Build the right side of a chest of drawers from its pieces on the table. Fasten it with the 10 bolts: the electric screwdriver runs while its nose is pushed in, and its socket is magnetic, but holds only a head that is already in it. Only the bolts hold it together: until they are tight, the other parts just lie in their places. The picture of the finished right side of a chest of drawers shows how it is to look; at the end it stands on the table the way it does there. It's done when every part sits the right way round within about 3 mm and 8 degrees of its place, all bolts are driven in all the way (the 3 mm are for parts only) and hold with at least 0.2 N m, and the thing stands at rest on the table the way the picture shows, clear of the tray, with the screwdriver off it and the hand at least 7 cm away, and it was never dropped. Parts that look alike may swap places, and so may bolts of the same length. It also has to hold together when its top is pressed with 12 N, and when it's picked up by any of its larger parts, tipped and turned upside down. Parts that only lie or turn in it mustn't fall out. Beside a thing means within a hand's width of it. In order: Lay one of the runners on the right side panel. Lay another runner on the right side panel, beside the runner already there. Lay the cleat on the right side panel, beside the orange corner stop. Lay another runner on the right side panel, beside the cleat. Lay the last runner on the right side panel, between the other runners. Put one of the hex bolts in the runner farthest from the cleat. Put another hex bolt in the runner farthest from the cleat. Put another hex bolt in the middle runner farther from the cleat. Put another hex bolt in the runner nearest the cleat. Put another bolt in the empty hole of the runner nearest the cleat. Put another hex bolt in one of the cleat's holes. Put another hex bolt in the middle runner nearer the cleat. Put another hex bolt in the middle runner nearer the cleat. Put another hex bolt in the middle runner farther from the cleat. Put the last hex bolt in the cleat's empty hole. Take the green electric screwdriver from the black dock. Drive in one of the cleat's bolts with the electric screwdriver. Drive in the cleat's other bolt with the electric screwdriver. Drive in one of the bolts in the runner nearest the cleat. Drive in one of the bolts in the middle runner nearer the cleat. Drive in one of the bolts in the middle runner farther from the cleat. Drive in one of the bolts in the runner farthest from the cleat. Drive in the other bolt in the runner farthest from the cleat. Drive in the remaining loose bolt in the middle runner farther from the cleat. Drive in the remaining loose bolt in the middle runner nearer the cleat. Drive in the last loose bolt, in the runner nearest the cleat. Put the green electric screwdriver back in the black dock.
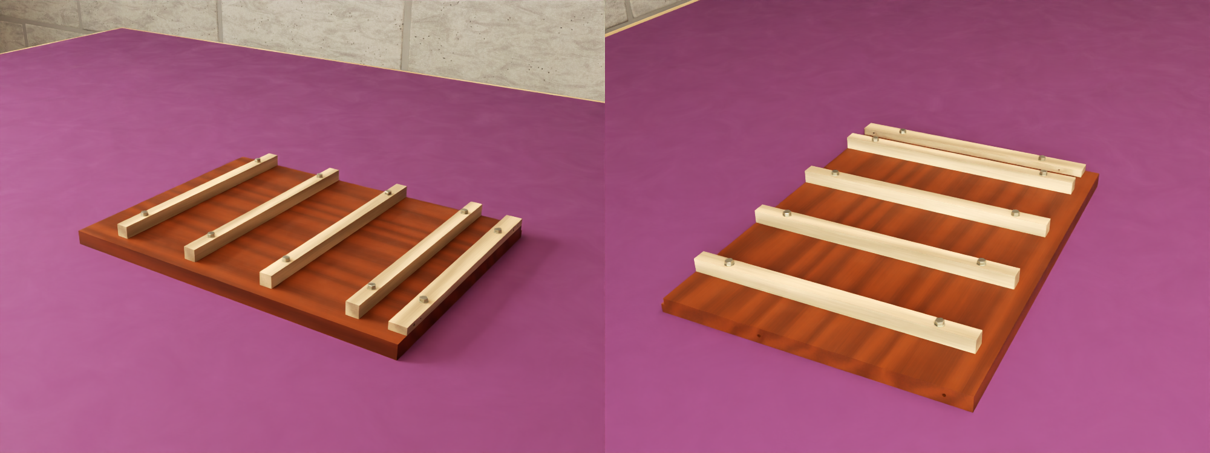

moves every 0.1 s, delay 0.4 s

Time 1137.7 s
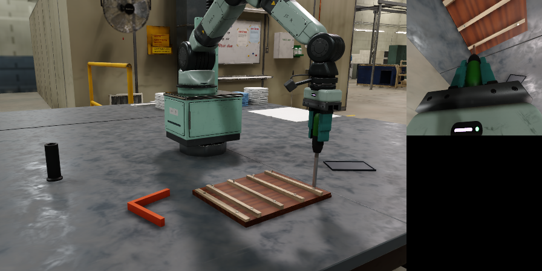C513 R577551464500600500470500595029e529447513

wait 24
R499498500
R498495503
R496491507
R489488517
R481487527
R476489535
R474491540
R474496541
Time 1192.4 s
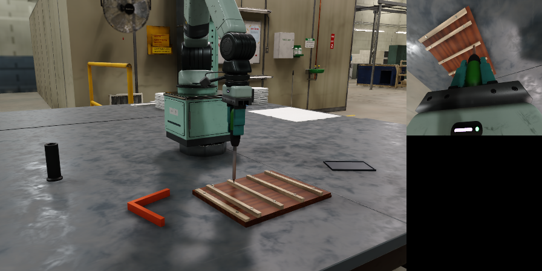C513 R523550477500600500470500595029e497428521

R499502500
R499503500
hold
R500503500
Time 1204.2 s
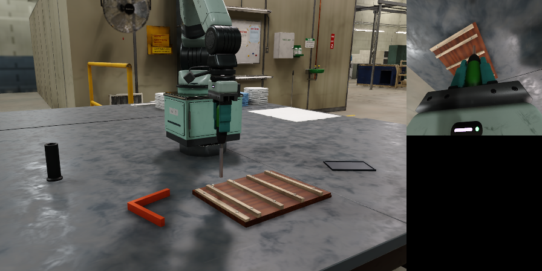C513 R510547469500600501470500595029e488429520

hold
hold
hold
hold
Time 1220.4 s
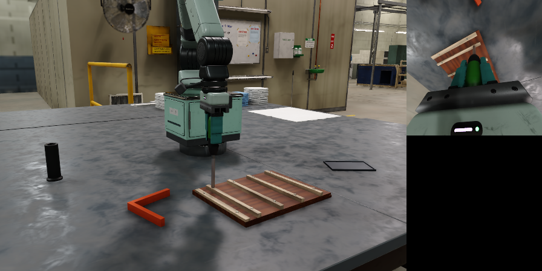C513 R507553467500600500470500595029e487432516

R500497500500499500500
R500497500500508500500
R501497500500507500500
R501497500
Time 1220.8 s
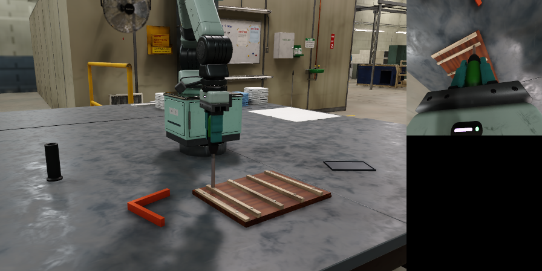C513 R507552467500600500464500593029e486432517

hold
hold
hold
hold
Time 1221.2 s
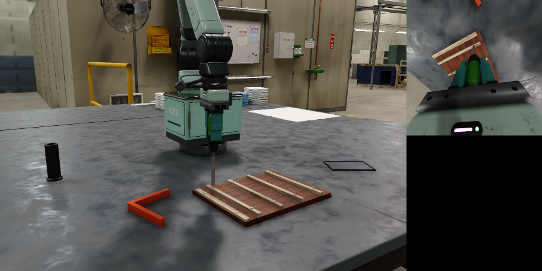C513 R507551467500600500470500595029e487431517

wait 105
R499496500
R499490500
R494479501
R486467504
R475463507
R467466508
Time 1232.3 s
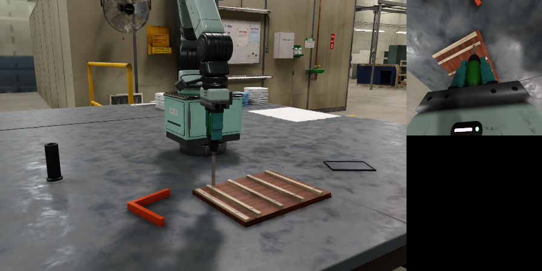C513 R507550467500600500470500595029e487430518

R458470510
R454475512
R450479514
R449483515
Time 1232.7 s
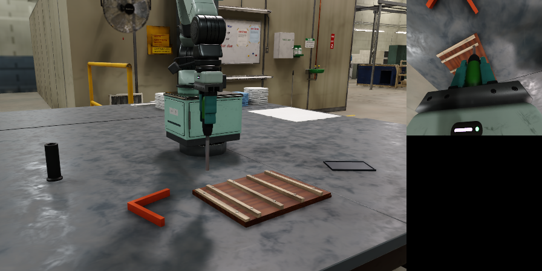C513 R499537469500600500470500595029e482422529

R450487515
R448489514
R448491513
R448493513
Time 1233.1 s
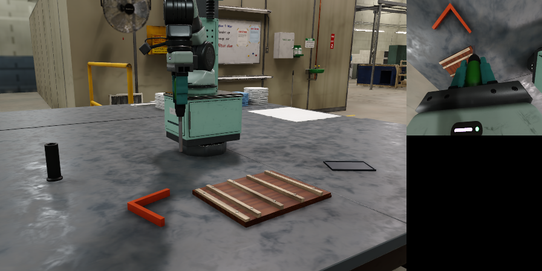C513 R479527475501600500470500595029e475417540

R448494514
R447494514
R447495513
R446497513
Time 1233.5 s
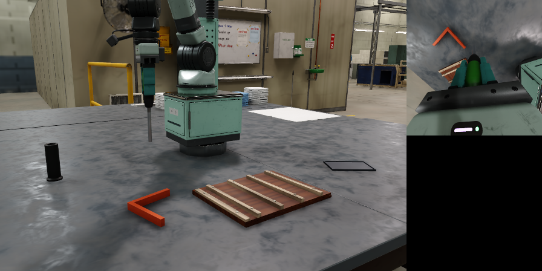C513 R457522481501600500470500595029e468416546

R447499512
R449501511
R448502512
R448503512
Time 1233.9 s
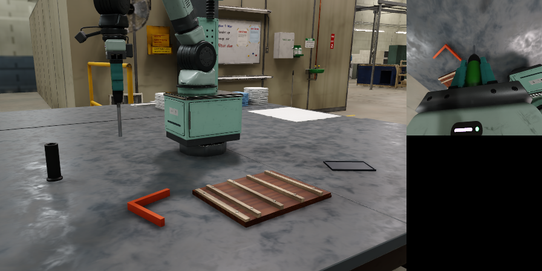C513 R434520487501600500470500595029e460418550

R449505512
R449507512
R452508513e472519503
R456509513
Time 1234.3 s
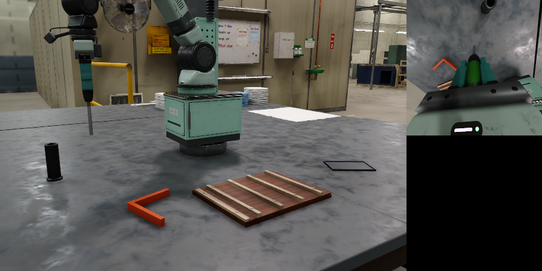C513 R412521492501600500470500595029e450423550

R468509510
R479509507
R490507504
hold
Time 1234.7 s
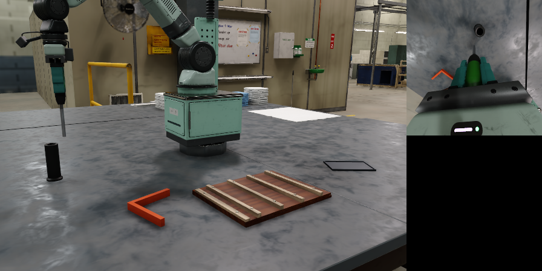C513 R390524497501600500470500595029e438431551

R500500500
hold
hold
hold
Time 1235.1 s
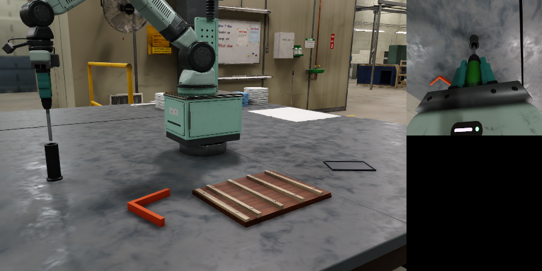C513 R382528500501600500470500595029e434434552

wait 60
R500500500
R500505500
R501512500
R501524499
R501534498
R501539500
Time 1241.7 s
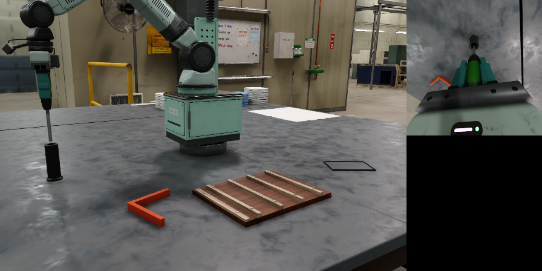C513 R382528500500600500470500595029e434434551

R500537502
R500528502
R500519501
R500511501
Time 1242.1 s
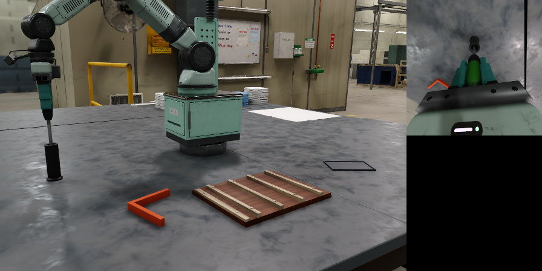C513 R383540499501600500470500595029e430439549

R500507500
R500506500
R500506500
R500506500
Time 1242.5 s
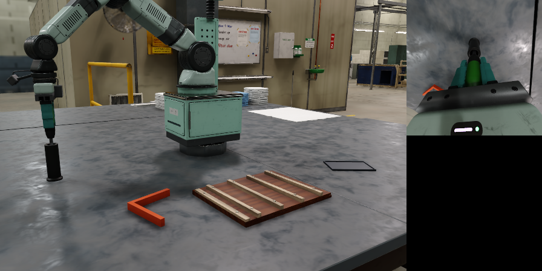C513 R383551500501600500470500595029e427444547

R500505500
R500504500
R500504500
R500503500
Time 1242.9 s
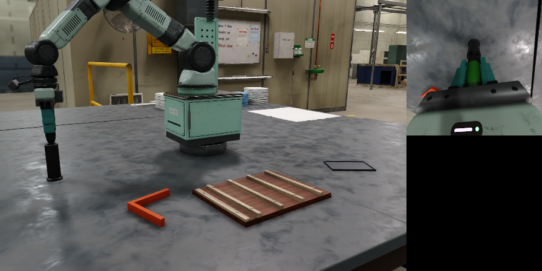C513 R383554500501600500470500595029e426445546

R500502500
R500501500
hold
hold
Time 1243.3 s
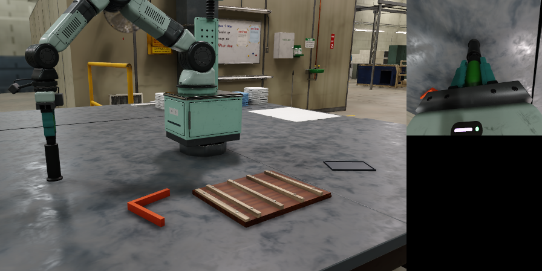C513 R383557500500600500470500595029e426446546

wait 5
R500501500500500500521
hold
hold
hold
hold
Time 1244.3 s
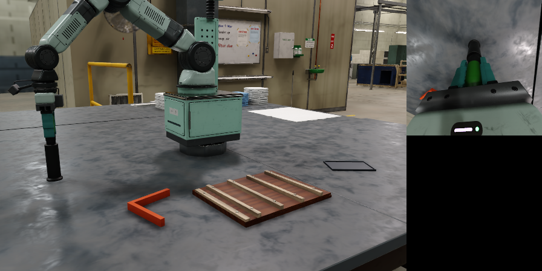C513 R382557500500600500470500595029e426447546

hold
R500499500
R500495500
R500489500
R500479501
R500470501
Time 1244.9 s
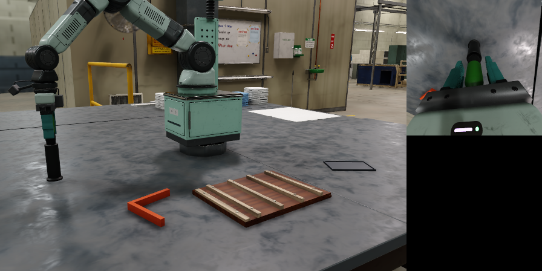C513 R383557500500600500470500595050e426447546

R500465500
R500463499
R500464499
R500469499
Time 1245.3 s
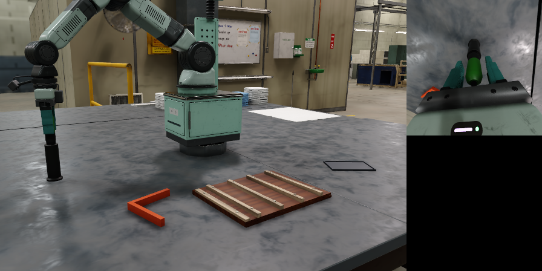C513 R382550500500600500470500595050e428442548

R500477499
R500485499
R501494500
hold
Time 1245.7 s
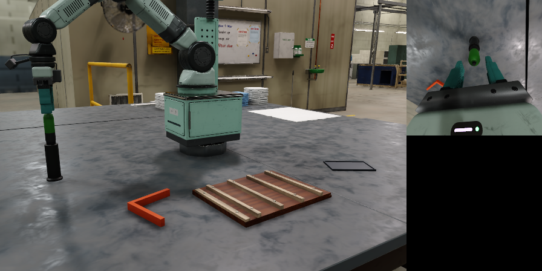C513 R383535500500600500470500595050e433436551

R500500500
hold
hold
hold
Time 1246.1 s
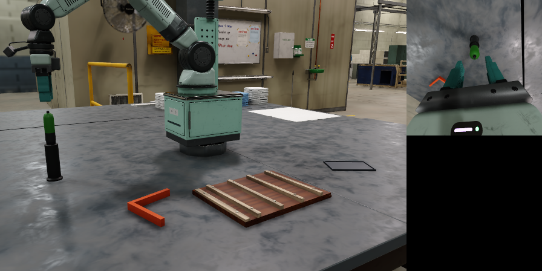C513 R383530500500600500470500595050e434434551

hold
hold
hold
hold
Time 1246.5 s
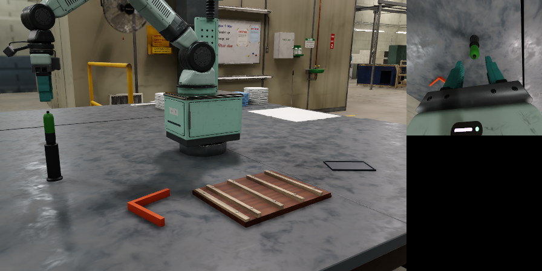C513 R383529500500600500470500595050e434434551

hold
hold
hold
hold
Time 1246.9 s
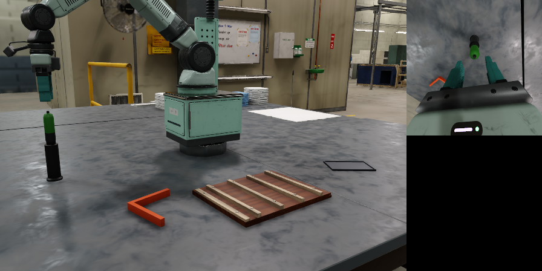C513 R383530500500600500470500595050e434434551

done
